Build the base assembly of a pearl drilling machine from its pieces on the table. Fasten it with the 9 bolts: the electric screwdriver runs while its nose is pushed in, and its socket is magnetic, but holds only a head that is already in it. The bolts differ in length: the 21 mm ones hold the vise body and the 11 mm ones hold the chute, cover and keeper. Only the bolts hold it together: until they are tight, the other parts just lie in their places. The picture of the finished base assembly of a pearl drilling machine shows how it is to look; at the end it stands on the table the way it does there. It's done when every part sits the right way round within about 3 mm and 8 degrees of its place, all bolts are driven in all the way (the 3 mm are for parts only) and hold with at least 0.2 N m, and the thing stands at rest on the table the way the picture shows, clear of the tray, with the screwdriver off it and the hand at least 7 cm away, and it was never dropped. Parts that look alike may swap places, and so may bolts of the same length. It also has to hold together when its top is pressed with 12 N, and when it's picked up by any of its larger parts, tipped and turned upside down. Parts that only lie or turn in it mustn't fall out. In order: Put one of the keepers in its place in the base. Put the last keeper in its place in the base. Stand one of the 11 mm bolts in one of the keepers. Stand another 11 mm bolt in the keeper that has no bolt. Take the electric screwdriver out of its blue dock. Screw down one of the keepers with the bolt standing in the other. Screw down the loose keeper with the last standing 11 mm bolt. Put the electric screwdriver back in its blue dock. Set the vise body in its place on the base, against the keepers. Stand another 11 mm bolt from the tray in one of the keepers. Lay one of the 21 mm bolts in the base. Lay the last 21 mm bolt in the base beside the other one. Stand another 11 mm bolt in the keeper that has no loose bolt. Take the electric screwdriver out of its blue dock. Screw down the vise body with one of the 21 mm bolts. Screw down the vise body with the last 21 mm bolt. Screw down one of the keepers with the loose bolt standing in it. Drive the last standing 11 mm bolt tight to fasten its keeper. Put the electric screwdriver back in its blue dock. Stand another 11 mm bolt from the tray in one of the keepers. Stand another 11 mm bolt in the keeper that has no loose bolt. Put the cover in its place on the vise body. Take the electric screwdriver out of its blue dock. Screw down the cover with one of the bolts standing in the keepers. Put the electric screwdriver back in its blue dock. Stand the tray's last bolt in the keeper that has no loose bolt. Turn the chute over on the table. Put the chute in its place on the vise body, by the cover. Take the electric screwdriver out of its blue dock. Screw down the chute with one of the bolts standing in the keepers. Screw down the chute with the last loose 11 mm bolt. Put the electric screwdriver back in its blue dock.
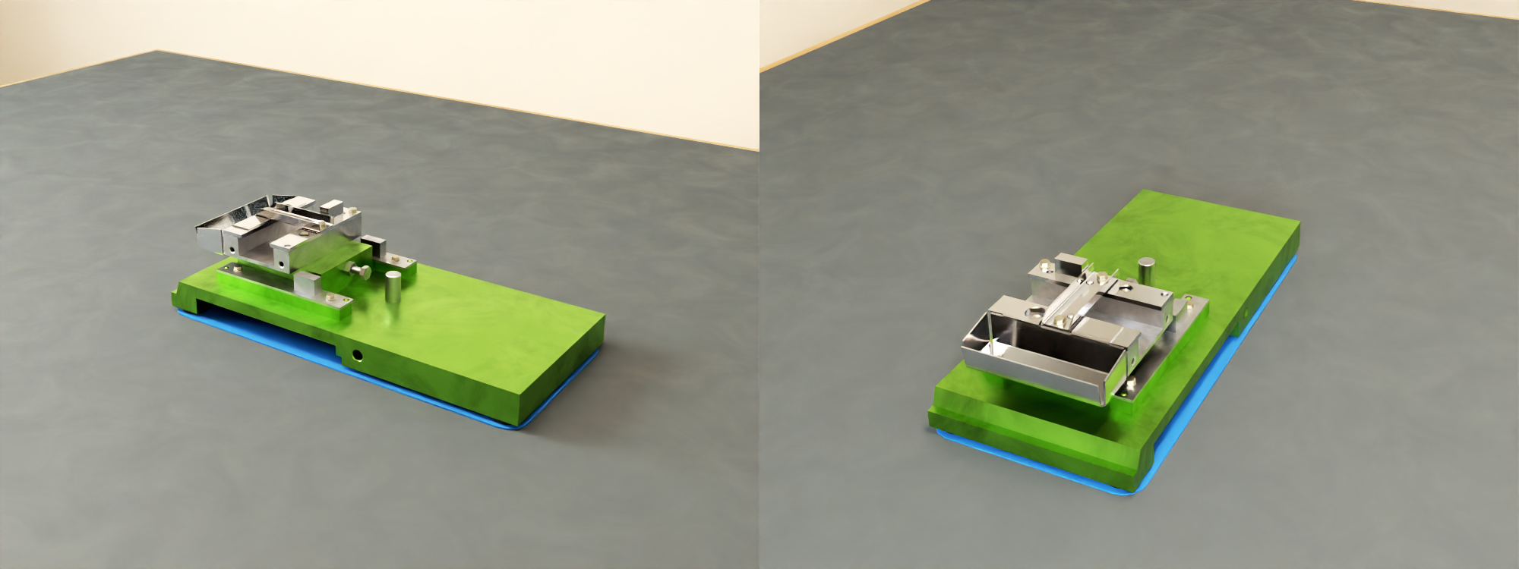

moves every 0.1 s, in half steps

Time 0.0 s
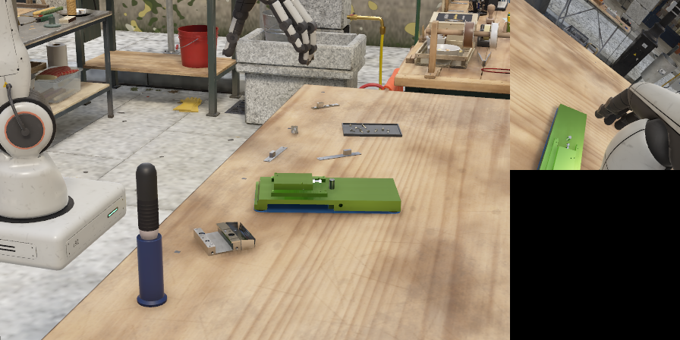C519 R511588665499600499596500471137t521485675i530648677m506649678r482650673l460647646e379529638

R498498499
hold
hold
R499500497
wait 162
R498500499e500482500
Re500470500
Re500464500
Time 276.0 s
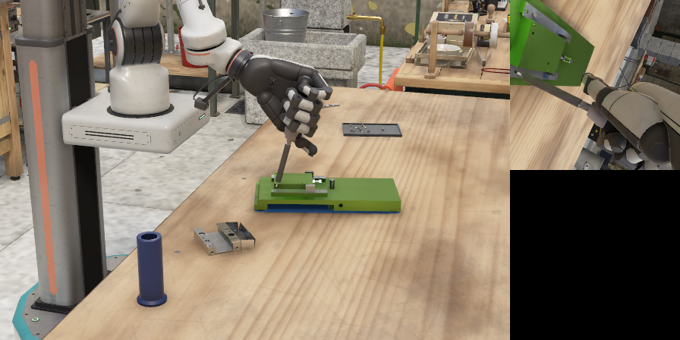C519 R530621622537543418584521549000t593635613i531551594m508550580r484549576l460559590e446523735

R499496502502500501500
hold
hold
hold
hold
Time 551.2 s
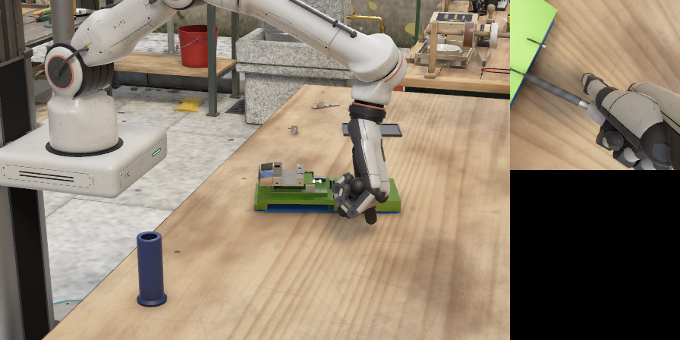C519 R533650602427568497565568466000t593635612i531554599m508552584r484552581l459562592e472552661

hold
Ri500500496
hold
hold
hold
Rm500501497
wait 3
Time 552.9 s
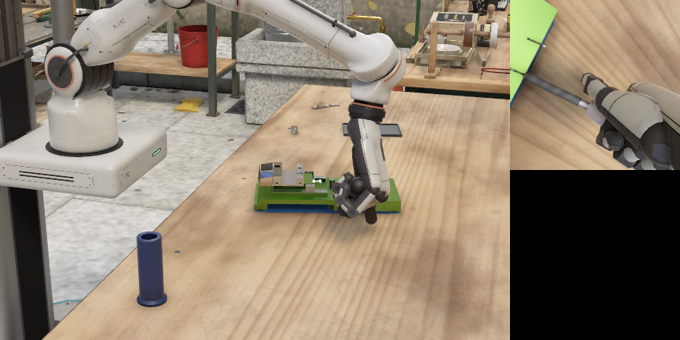C519 R533650602427568497565568466000t593635612i531554598m508552584r484552581l459562591e471552661

R499500502500498500500
hold
R498500504
hold
hold
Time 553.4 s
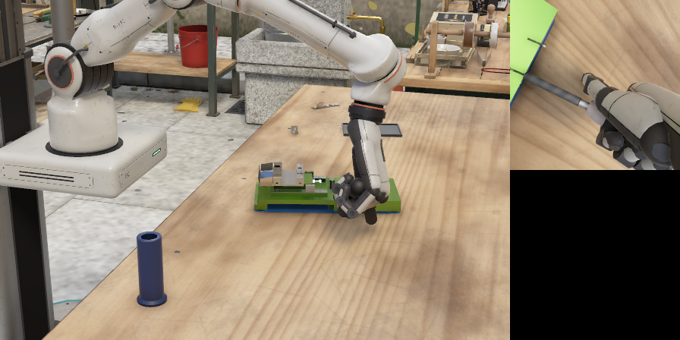C519 R533650602427568497565568466000t593635612i531554598m508552584r484552581l459562591e471552661

hold
hold
hold
hold
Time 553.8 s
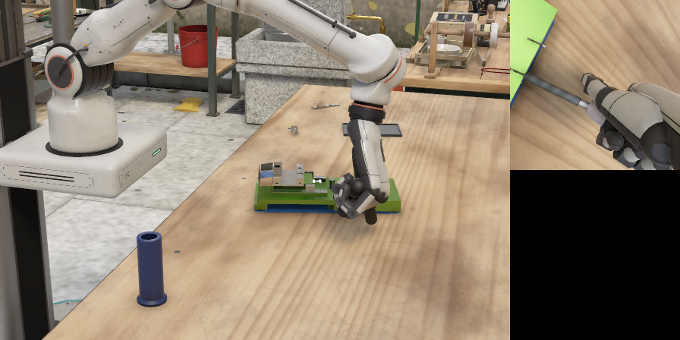C519 R533650602427568497565568466000t593635612i531554598m508552584r484552581l459562591e471552661

R499500502
R503510499504494491500
R504520495510490480500m499501497
R502526494515490476500i500500496
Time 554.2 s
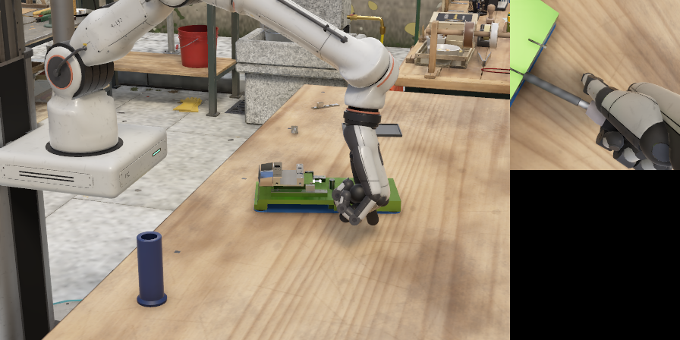C519 R534654601433574498572564473000t593635612i531554598m507552584r484552581l459562591e470551659

R504528495515490476500
R506526496515490474500l500500499
R508524497515490474500m500501497
R504514500510492482500
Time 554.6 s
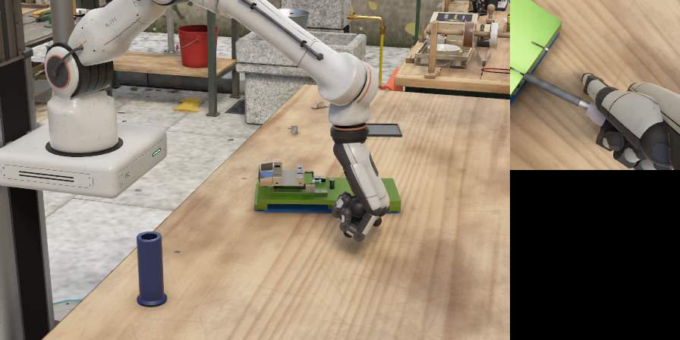C519 R536660600446584504583554485000t593635612i531554598m507552583r484552581l459561591e466550656

hold
hold
hold
hold
hold
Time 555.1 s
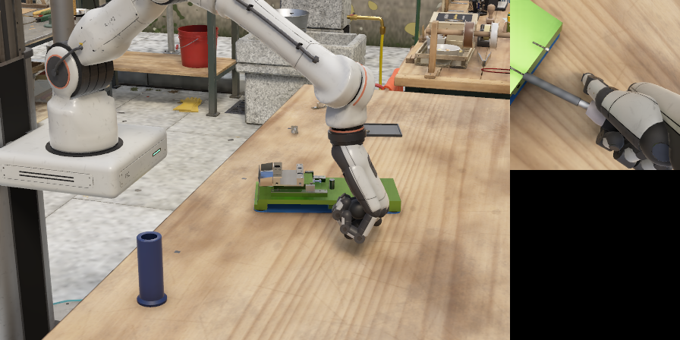C519 R536660600447585504584553486000t593635612i531554598m507552583r484552580l459561591e465549655

hold
hold
R501498503500498494500
R508504501503496484500
